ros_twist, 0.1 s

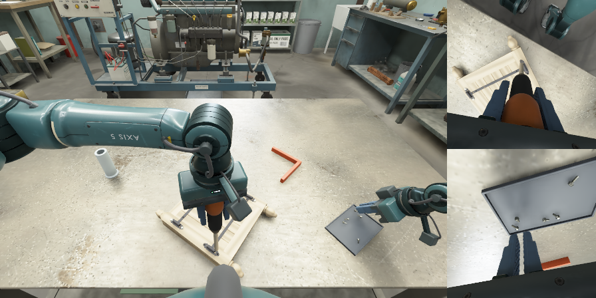R 461 -420 44, 43 25 -86, -51 86 -1, 8. L 340 18 207, -2 0 -100, -26 97 0, 37. Base. Head 0 41. Camera 114 0 582, 75 0 -66, 0 -100 0

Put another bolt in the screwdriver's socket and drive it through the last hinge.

right_twist: {linear: {x: 0.005, y: -0.006, z: -0.031}, angular: {x: 0.00, y: 0.00, z: 0.00}}
right_gripper: {position: 0.009}
left_twist: {linear: {x: 0.000, y: 0.000, z: 0.000}, angular: {x: 0.00, y: 0.00, z: 0.00}}
left_gripper: {position: 0.027}
cmd_vel: {linear: {x: 0.000, y: 0.000}, angular: {z: 0.00}}
head: {pan: 0.00, tilt: 0.00}
